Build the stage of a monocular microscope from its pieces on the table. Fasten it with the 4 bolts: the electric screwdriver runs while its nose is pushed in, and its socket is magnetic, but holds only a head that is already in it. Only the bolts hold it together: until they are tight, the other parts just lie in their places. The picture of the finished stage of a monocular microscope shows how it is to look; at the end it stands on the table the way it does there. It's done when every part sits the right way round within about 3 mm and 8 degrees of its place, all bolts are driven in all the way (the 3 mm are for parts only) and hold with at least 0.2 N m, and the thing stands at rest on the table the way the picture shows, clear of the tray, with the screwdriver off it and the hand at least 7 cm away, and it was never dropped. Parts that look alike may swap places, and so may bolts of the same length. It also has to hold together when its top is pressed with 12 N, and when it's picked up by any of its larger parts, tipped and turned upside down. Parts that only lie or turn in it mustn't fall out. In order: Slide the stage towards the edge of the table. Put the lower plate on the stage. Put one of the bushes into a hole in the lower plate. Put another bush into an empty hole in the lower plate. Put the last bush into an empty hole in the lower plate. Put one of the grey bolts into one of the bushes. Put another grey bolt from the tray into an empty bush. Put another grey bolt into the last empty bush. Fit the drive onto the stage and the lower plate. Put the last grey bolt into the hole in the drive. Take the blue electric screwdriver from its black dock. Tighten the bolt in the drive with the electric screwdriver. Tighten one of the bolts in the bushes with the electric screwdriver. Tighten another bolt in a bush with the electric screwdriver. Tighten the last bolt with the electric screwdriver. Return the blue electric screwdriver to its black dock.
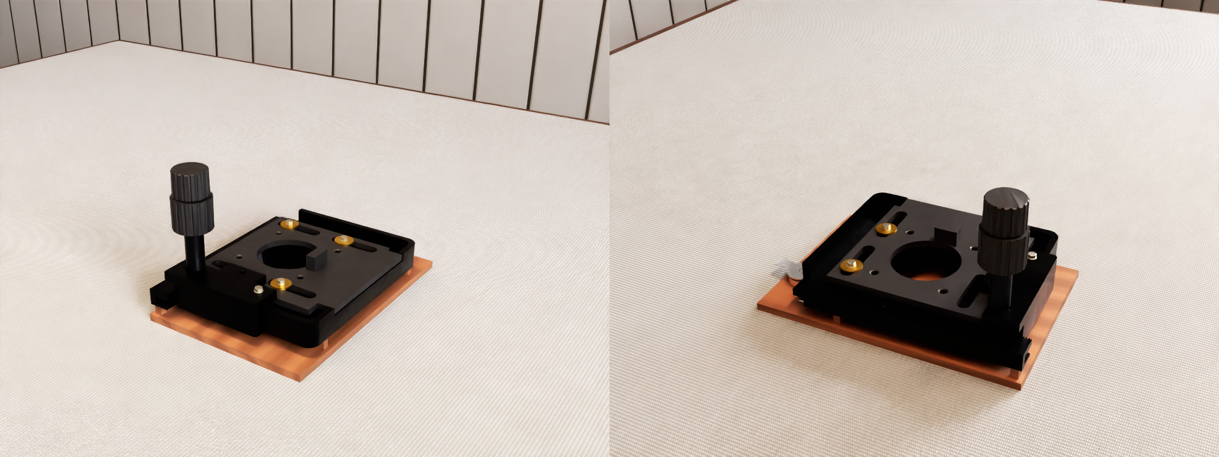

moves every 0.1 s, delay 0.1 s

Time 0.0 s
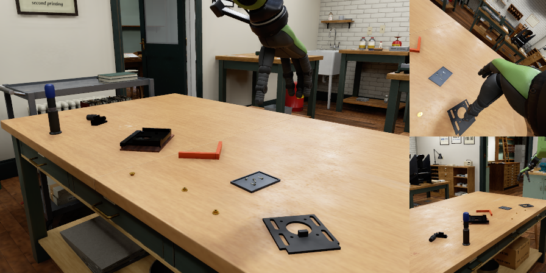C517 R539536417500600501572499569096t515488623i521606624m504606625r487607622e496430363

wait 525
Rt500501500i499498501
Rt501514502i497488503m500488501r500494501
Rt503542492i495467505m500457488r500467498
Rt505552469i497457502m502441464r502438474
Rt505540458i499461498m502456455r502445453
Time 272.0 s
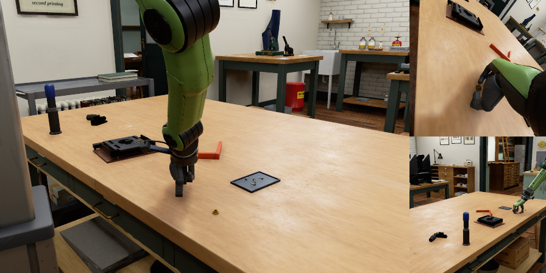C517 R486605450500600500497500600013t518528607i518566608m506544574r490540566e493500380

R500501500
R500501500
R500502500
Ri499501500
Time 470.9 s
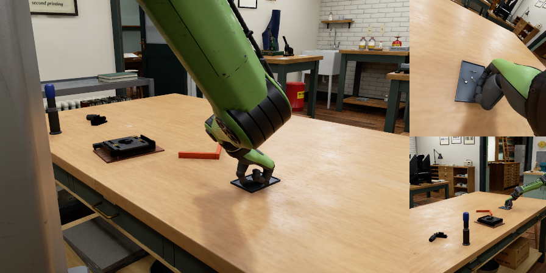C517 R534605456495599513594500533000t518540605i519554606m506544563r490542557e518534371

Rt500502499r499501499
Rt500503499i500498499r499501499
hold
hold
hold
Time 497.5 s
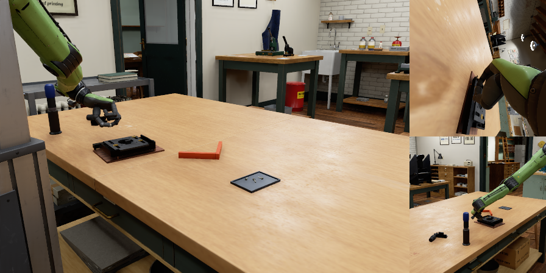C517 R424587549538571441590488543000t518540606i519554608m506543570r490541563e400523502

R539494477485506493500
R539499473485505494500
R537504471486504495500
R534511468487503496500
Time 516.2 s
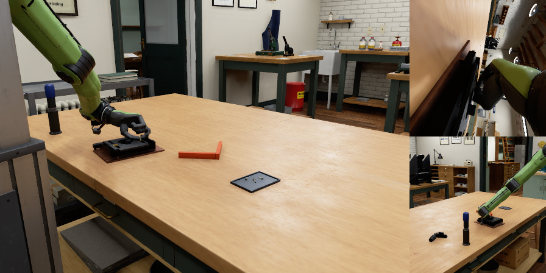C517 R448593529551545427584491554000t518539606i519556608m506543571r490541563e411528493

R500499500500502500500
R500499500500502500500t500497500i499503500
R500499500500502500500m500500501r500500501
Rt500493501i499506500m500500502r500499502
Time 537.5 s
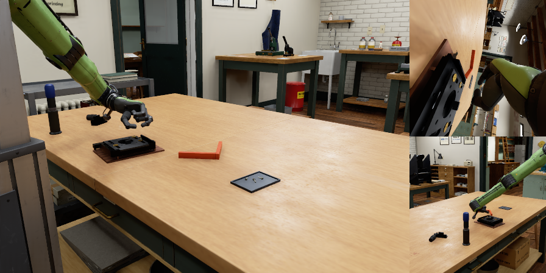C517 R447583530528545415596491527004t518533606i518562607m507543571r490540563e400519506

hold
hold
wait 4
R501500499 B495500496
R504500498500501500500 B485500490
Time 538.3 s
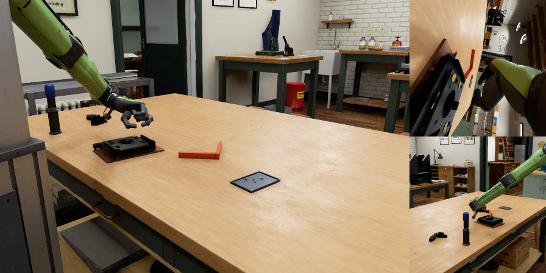C517 R449583529528545415596491527004t518533606i518562607m507543571r490540563e401519505

R511500494500502500500 B473500482
R517499491500503500500 B463501475
R518499490500503501500 B454501468
R516499490500503501500 B447502464
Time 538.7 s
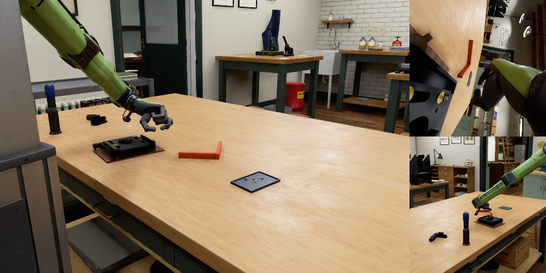C517 R474583513519545413598491517004t518533606i518562607m507543571r490540563e420517496

R512500491501502500500 B440502460
R511499492501502500500 B435503456
R508499493 B432503455
R506498495 B432503455
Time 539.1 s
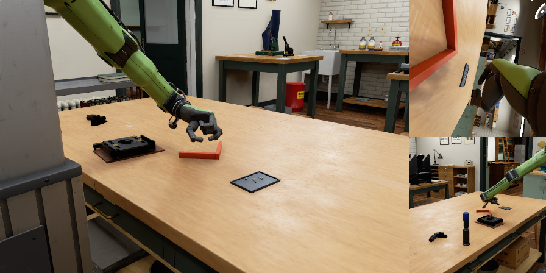C517 R513583479505545411600492501004t518533606i518562607m507543571r490540563e454515475

R501499498500500499500 B432503456
B435503457
R498500501 B440502460
R496500504500499500500 B446502465
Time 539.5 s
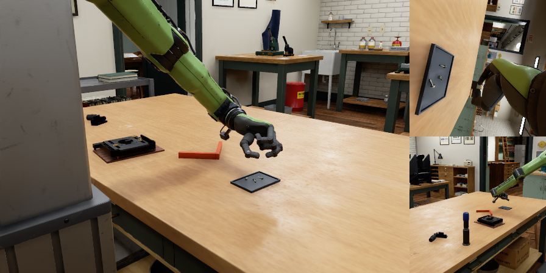C517 R548583440493546411599491487004t518533606i518562607m507543571r490540563e485515447

R493501507 B454502469
R491501509500498500500 B463501475
R490501512500498500500 B473501484
R488500515499497500500 B484501490
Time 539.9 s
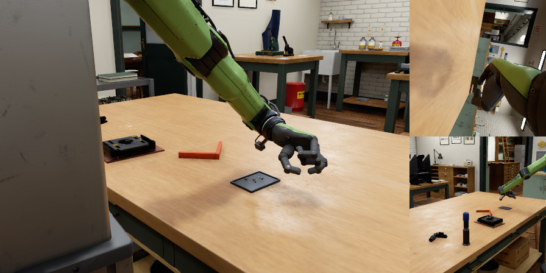C517 R559583424489546412598491483004t518533606i518562607m507543571r490540563e502516428

R487499515499497500500
R488500514500497500500
R491500510500498500500
R495500504
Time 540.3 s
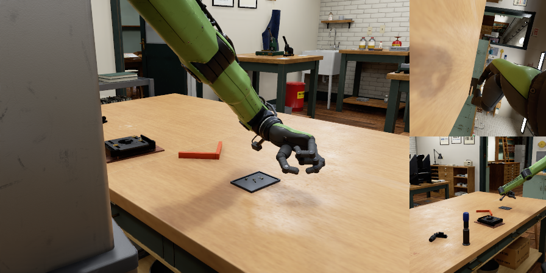C517 R556583428492545411599491487004t518533606i518562607m507543571r490540563e503518424

hold
hold
R500499501
R499499502
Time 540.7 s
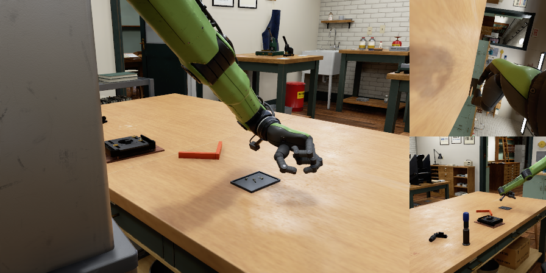C517 R556583428492545411599491486004t518533606i518562607m507543571r490540563e503519424

hold
hold
B500500500
hold
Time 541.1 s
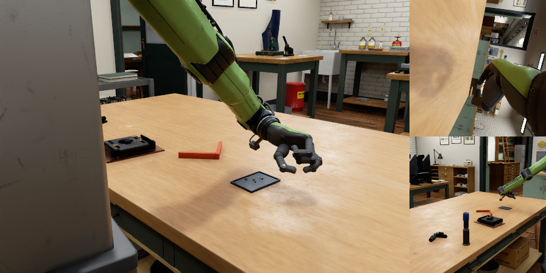C517 R556583428492545411599491486004t518533606i518562607m507543571r490540563e503518424

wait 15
R502501501501499499500
R507504503503496499500
R513507507506493498500
R519510511509490496500
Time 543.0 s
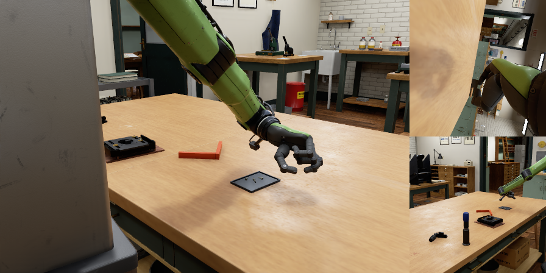C517 R558584429495548412599491490004t518533606i518562607m507543571r490540563e504519423

R522512513510487495500
R523513514511486496500
R522513515511486496500
R521511515511486497500
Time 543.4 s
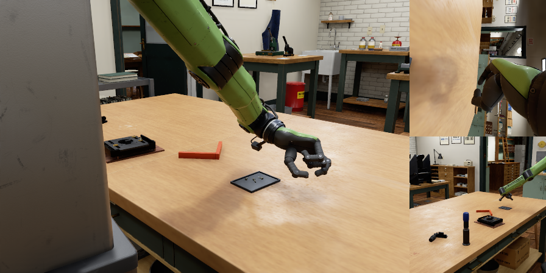C517 R569590436516562423598484508004t518533606i518562607m507543571r490540563e508521418

R520510516511486497500
R520507516511486497500
R519505517511485497500
R519502518511485498500
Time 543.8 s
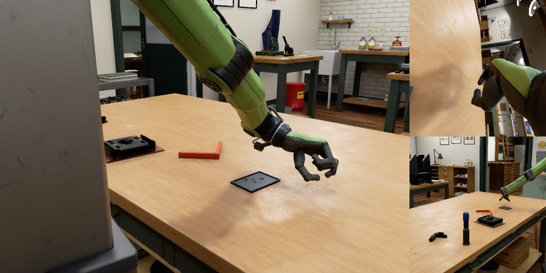C517 R577594443532570436595479524004t518533606i518562607m507543571r490540563e513521411

R517500519510485499500
R515498520510485499500
R513496521510485500500
R512494521510485500500
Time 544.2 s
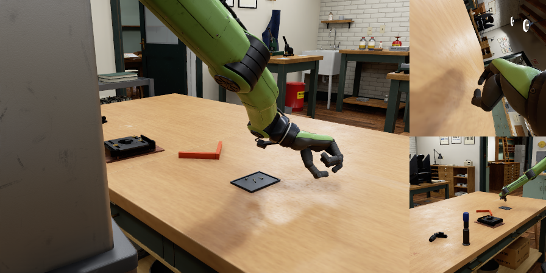C517 R585594452545578456587472540004t518533606i518562607m507543571r490540563e520519406

R509493520509484501500
R506491521508483501500
R502491521507484502500
R499490521507484503500
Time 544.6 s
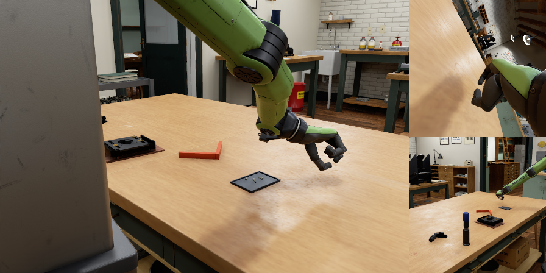C517 R589590462551583478576468556004t518533606i518562607m507543571r490540563e527513401

R494491521506484504500
R490492521505483505500
R486494519504483506500
R482496515503484507500
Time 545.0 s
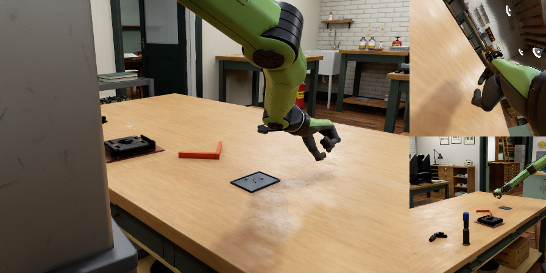C517 R585587472549587497563467570004t518533606i518562607m507543571r490540563e532506399

R478499512502485509500
R475502510501485510500
R472505506500486511500
R469507501499487512500
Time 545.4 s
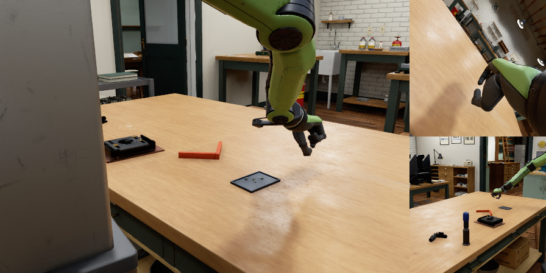C517 R573588478534593509548474584004t518533606i518562607m507543571r490540563e536499399

R467510496498488513500
R466512492498489515500
R464514487497491516500
R463516482497493516500
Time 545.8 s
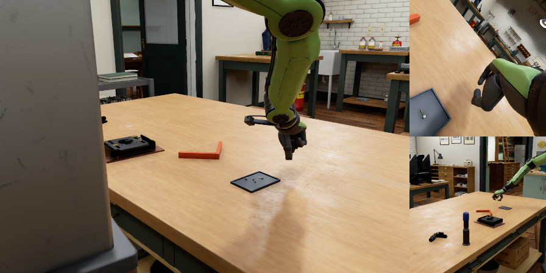C517 R560592476516598511539484591004t518533606i518562607m507543571r490540563e538495397

R466515481497495515500
R473513482497497513500
R480509486498498510500
R487506490499499506500
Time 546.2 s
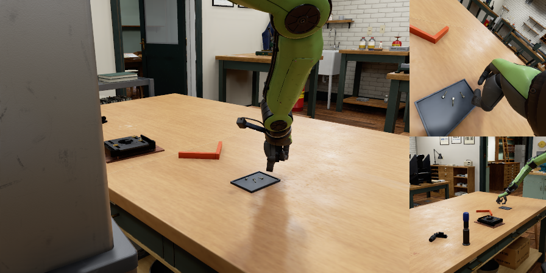C517 R546599468495600507535495593004t518533606i518562607m507543571r490540563e539496394

R492503495499499504500
R497501498
hold
hold
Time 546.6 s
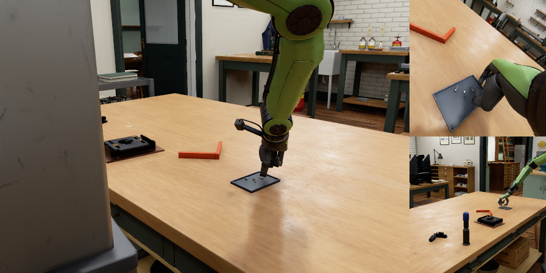C517 R543600466490599506534498594004t518533606i518562607m507543571r490540563e539496394

R500500500
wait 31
R500500500500501500500
R498502500501502500500t500499500m500500501r500500501
R497504500501503500500t500497501i500501501m500500502r500500502
R497505500501502500500i500502501r500500503
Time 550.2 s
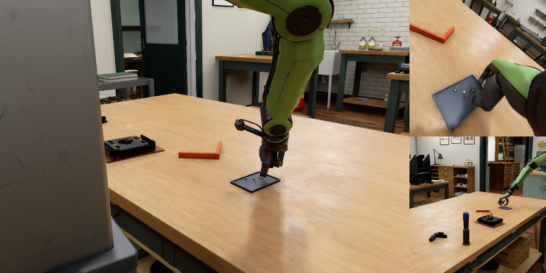C517 R543601466490599507536497593005t518533606i518562607m507543572r490540564e539498393

R497504500501500500500m500500502r500500502
R497504500501499500500t500499500
R498504500
R498504501501499501500
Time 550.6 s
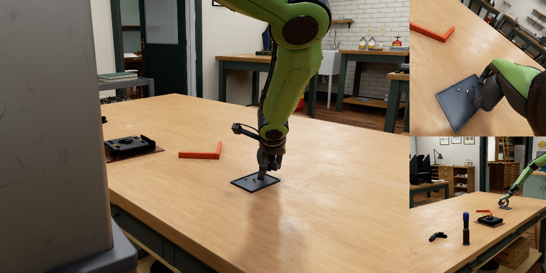C517 R542603466490599508537496593008t518530607i518564608m507543574r490540566e538501391

R497504502
R498503501
R499502500500500500500
R500502500
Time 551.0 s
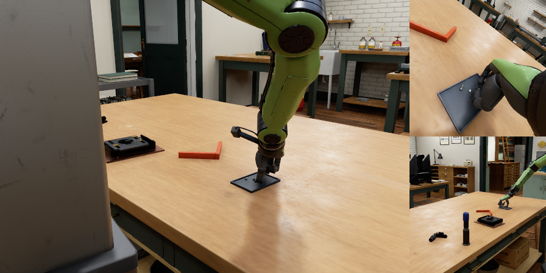C517 R541604467489599509536495593008t518530606i518564608m507543574r490540566e537503390

hold
R499501501500500500500
R499501501
R500502500500500500500
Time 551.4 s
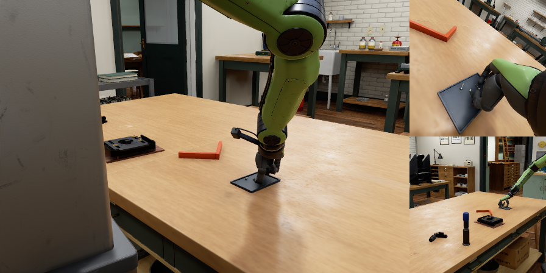C517 R541605467489599510536495593008t518530606i518564608m507543574r490540566e537504390

Rt500499500
R500500500
hold
hold
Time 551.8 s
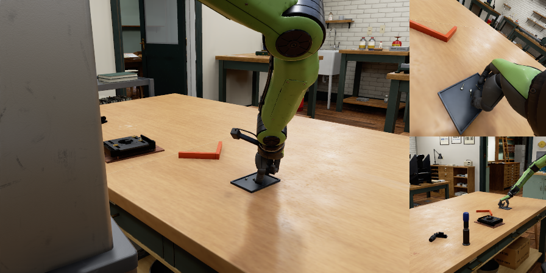C517 R541605467489599510536495593009t518530606i518564608m507543574r490540566e537504390

hold
Rt500499501
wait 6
Rt499500501
hold
Rt500502501i500498500
Rt500502499i500497499m500500499r500500499
R500501500500499500500t500504498i500496498m500500497r500500497
Rt500504498i500496498
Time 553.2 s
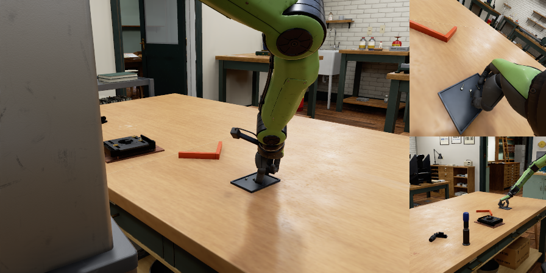C517 R541605467489599509535495593005t517532606i518561607m507543573r490540565e537504390

Rt501504499m500500497r500500497
Ri500498500m500500497r500500497
R500500500t500501500m500500497r500500497
Rt500502500i500498500m500500497r500500497
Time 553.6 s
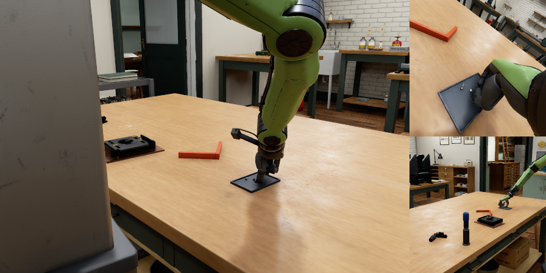C517 R541605467489599510535495594000t518536605i519559606m507543569r490540562e536504390

R501500500t500501500m500500497r500501497
Rt500498502i500502502m500500503r500500506
Rt500498501i500502501m499500507
R500500501t499498501i499502501
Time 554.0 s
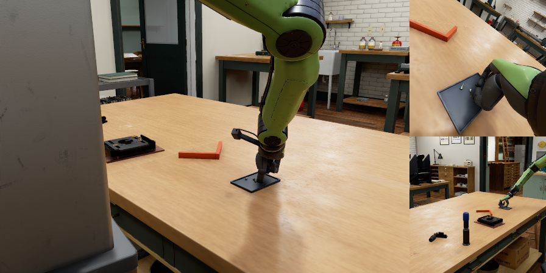C517 R541605467489599510535495594000t518536606i519559607m507543570r490540564e536504390

hold
Ri500499501
R501501500500500500500t500502500i500498500
Ri500498499r500500499
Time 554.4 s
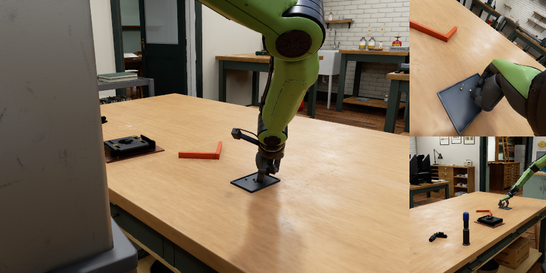C517 R541605467489599510535494594001t518535606i518559608m506543574r490540566e536504390

Rt500505499i500496498m500500498r500500497
R500501501i501496498m500500497
R500501501t500503499m500500497r500500497
R500500500t500502499m500500497r500500497
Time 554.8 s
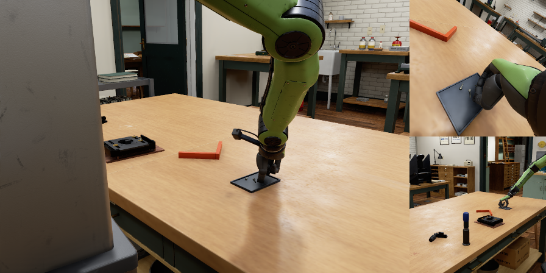C517 R541605467489599510535494594000t518540605i519555606m506543571r490540563e536504390

Rm500500497r500500497
Rt500502500i500498500m500500497r500500497
Rt500501500m500500497r500501497
Rt500502500m500500497
